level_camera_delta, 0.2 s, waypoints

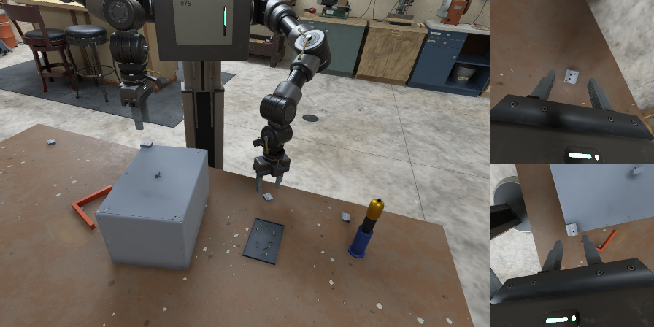R -284 407 753, 0 100 0, -8 0 -100, 37. L 112 630 743, -2 100 0, 93 2 37, 62. Base. Camera 678, 3 58 81, 100 -5 0

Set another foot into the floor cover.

R500500500 L500507495499502498496 B500500500
